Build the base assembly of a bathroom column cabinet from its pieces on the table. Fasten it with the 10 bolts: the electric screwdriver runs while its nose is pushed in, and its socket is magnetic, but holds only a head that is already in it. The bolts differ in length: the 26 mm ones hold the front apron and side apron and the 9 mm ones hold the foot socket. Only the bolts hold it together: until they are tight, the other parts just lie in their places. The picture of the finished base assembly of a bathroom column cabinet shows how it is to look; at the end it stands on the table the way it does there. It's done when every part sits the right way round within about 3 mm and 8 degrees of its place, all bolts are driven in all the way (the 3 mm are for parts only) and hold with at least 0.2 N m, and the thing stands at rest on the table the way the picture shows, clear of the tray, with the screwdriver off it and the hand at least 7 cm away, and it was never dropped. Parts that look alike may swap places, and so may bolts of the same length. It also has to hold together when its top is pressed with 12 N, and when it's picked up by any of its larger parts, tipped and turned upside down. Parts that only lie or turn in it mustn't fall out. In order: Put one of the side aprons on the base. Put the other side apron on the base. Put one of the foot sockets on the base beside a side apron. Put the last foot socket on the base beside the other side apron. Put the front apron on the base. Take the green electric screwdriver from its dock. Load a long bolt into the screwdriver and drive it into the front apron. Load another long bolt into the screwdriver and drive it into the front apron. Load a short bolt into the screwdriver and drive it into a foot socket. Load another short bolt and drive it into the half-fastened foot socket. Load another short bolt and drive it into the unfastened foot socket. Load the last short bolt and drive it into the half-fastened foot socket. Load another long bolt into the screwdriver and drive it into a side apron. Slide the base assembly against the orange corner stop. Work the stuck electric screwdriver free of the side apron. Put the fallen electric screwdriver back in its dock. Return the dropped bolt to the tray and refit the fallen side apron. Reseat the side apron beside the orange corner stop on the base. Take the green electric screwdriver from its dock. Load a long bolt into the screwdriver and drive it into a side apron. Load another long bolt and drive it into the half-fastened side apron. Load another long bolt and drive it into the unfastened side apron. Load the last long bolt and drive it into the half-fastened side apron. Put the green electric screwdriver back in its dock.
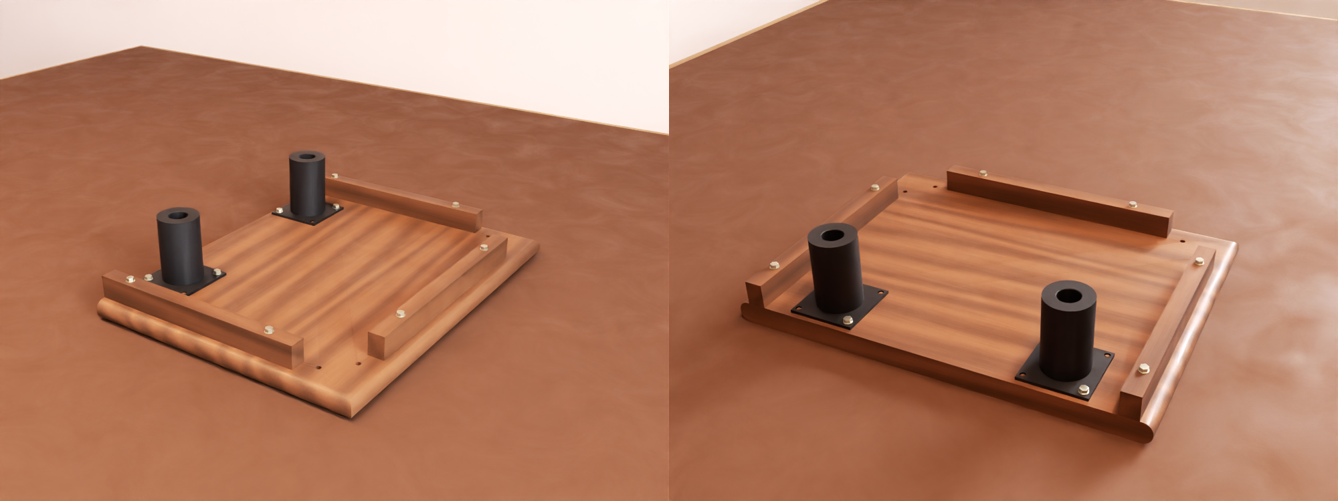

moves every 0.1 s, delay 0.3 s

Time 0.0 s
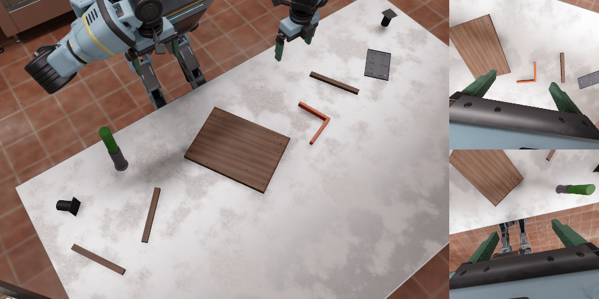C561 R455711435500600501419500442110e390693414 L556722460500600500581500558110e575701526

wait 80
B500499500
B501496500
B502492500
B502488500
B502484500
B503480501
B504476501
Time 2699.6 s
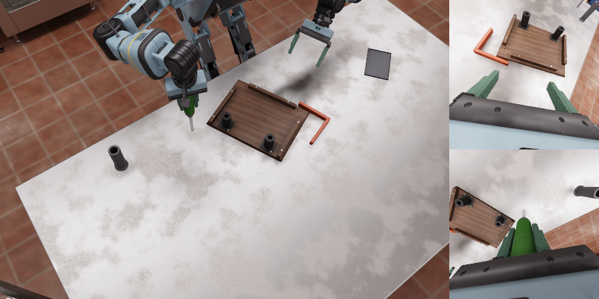C561 R473736412501600504402501479033e421710459 L579765494465574443410490543100e648709586

R487495479499509500500 L543492537519490493500
R492496487499506500500 L543491538520489493500e500484521
R496496493499504500500 L541491537520489493500
R499498497 L539491534518490493500
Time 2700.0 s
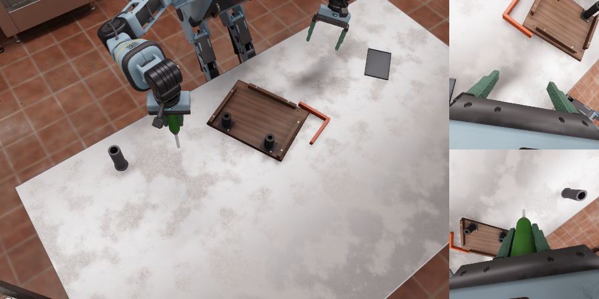C561 R464735398501600504400501501033e426707456 L598763510481591462404490524100e649703598

R500501499 L535494531516492494500
L529493526513493495500
L522496521510494496500
L515498512507496497500
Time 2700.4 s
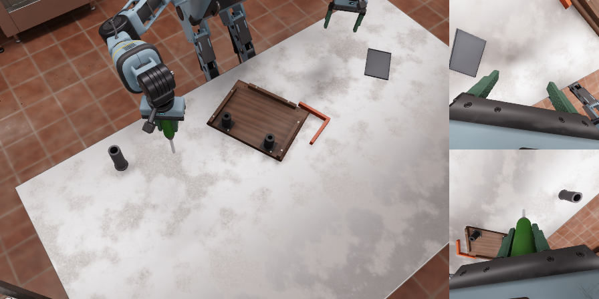C561 R463734395501600503400501506033e427706456 L615759526494599487400495507100e649698605

L509499505504498498500
L504499502
hold
hold
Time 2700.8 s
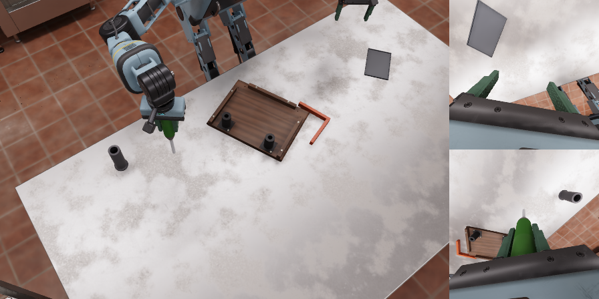C561 R463734395501600503400501506033e427705456 L624757534499600500400499499100e649698607

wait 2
B499499500
B495495500
B489488500
B483481501
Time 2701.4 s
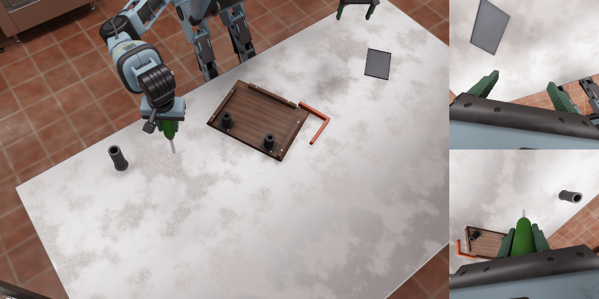C561 R463734395501600503400501506033e426705456 L624757534500600500400500499100e649698607

B479476501
B475472501
L500500500 B472469501
B470467501
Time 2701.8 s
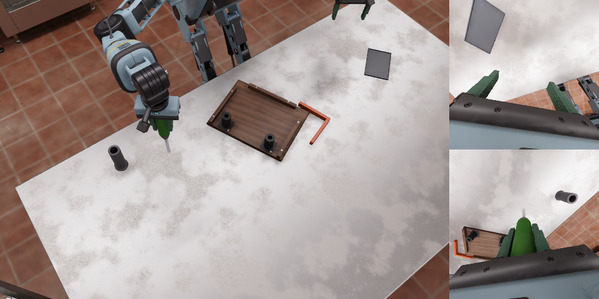C561 R455734396501600503400500506033e417705458 L616757535500600500400500499100e639698609

B470466501
B471467501
B473470500
B476474500
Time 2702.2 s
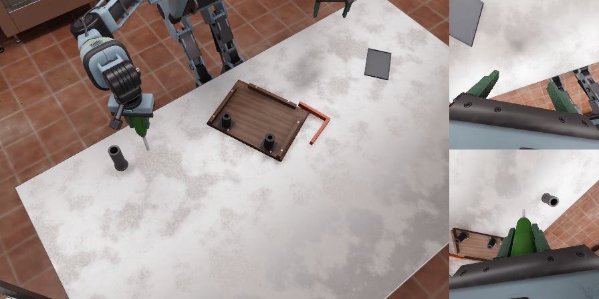C561 R437734398501600503400501505033e398705460 L597757538500600500400500498100e619698612

B480478501
B485483501
B491490500
B496496500
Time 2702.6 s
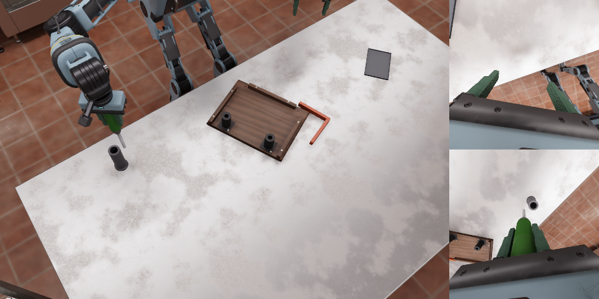C561 R419734400501600503400501505033e382705462 L580757540500600500400500498100e603698614

hold
hold
hold
hold
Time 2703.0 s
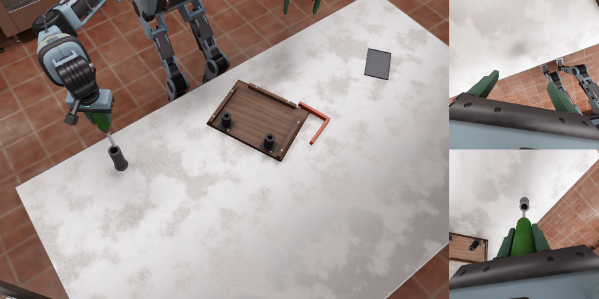C561 R414734400501600503400501505033e378705462 L575757541500600500400500498100e599698614

hold
hold
hold
hold
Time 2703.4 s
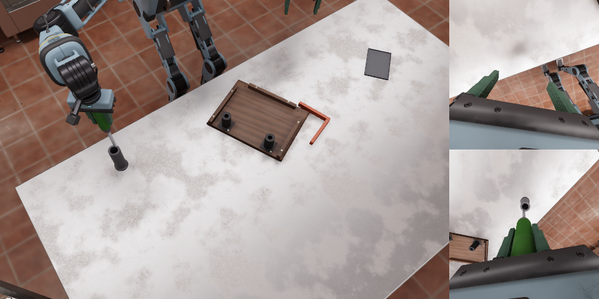C561 R415734400501600503400501505033e378705462 L575757541500600500400500498100e599698614

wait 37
R499500499
R495504497
R494510497
R496517498
R498521499
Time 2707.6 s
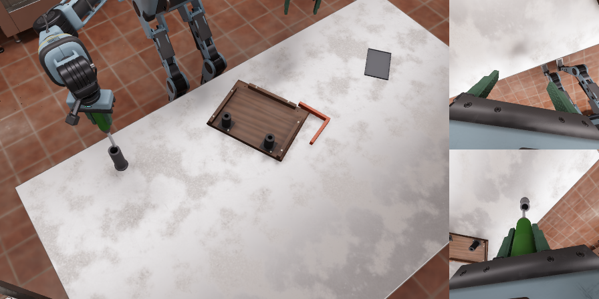C561 R414735400501600503400501505033e378706462 L575757541500600500400500498100e599698614

R500523500
R501524500
R501525500
R500525501
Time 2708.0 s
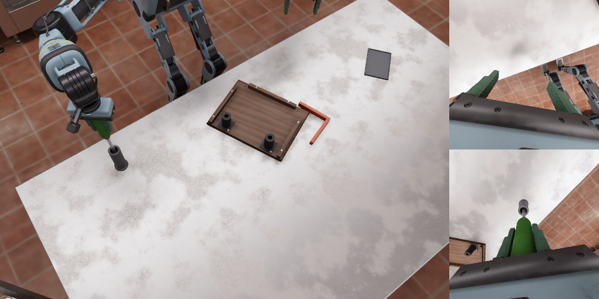C561 R413744399501600503400501505033e376709463 L575757541500600500400500498100e599698614

R499524501
R498519501
R499512501
R500506500
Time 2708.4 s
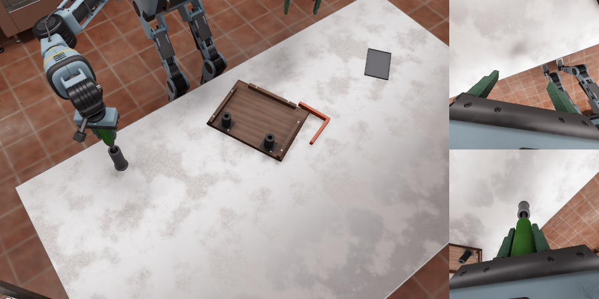C561 R413756399501600503400501505033e374713464 L575757541500600500400500498100e599698614

R501501500
hold
hold
hold
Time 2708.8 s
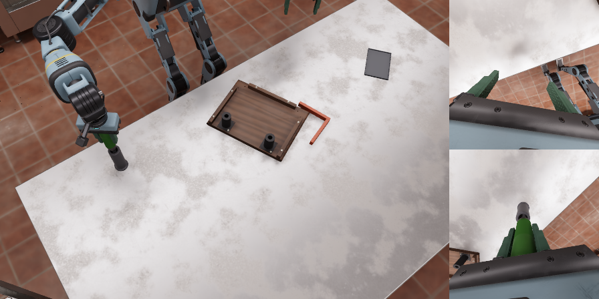C561 R413759399501600503400501505033e374714464 L575757541500600500400500498100e599698614

R500499500
hold
R500501500
R500502501
R500502501
R500502500
R500503500
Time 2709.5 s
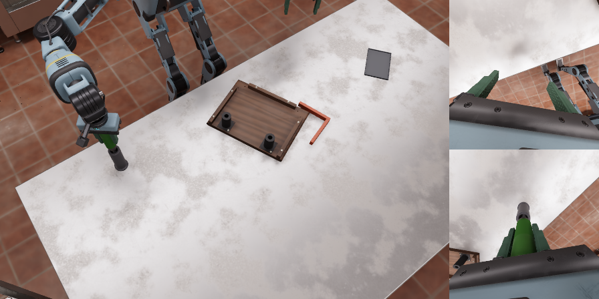C561 R413760399501600503400501505033e374714465 L575757541500600500400500498100e599698614

R500503500
R500503500
R500503500
R501503500
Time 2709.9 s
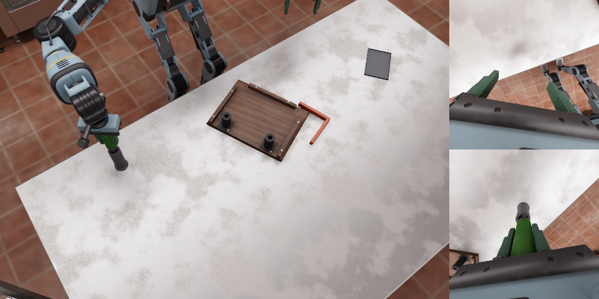C561 R413762399501600503400501505033e374715465 L575757541500600500400500498100e599698614

R500503501
R500503501
R500499500500500500500
R500498501
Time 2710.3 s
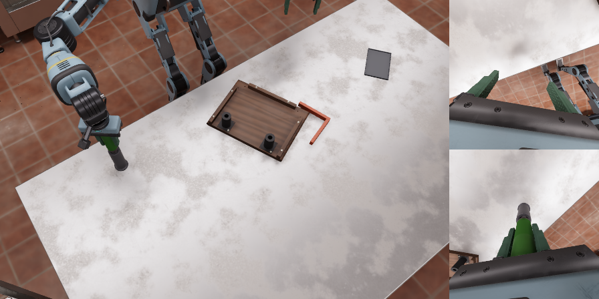C561 R413763399501600502400501505033e374715465 L575757541500600500400500498100e599698614

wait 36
R500499501501500500500
R500501501501500500525
hold
hold
hold
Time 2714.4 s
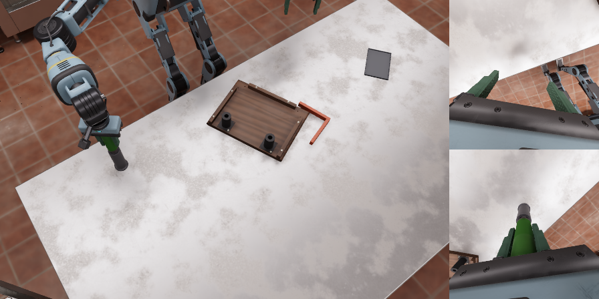C561 R413763399501600502400501505033e374715465 L575757541500600500400500498100e599698614

hold
R499497500
R499491499500500500503
R500481499
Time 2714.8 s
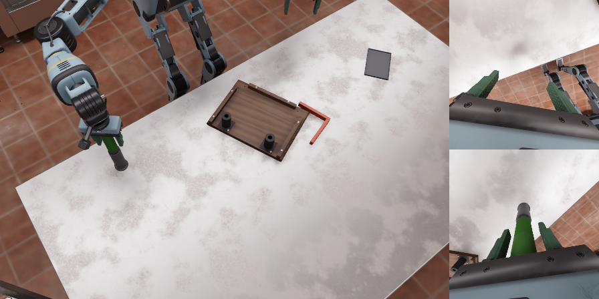C561 R413764399501600503400501505058e374715465 L575757541500600500400500498100e599698614

R502470500
R501464500500500500503
R499462500
R499466500
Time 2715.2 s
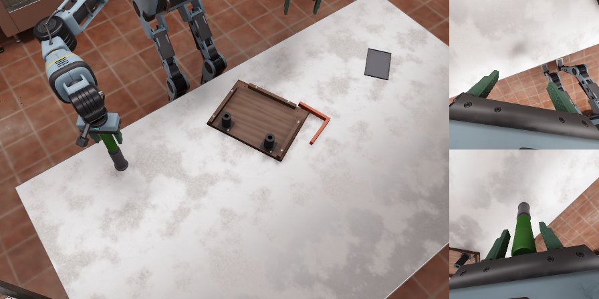C561 R413755399501600503400501505061e374713464 L575757541500600500400500498100e599698614

R500472500
R500481500
R499487500
R499493501
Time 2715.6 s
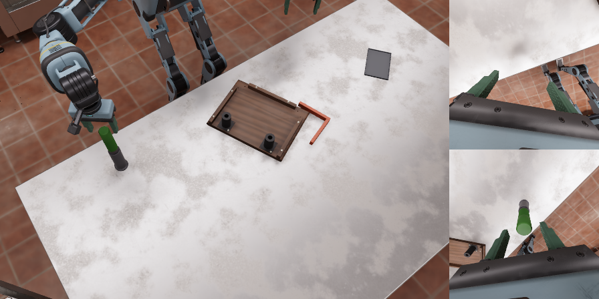C561 R413740399501600503400501505064e377708463 L575757541500600500400500498100e599698614

hold
R500500500
hold
hold
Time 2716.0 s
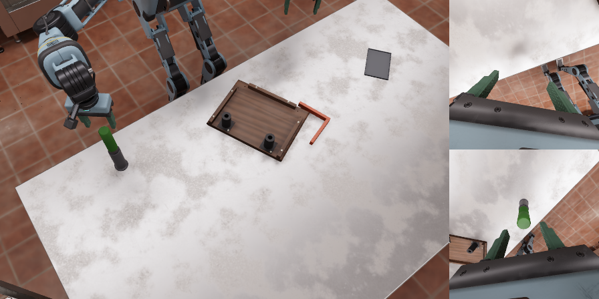C561 R413737399501600503400501505064e377707462 L575757541500600500400500498100e599698614

hold
hold
hold
hold
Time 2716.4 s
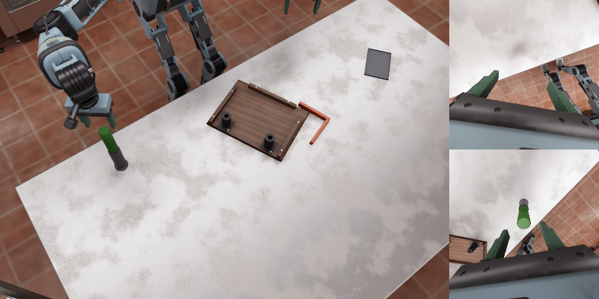C561 R413737399501600503400501505064e377707462 L575757541500600500400500498100e599698614

hold
hold
hold
hold
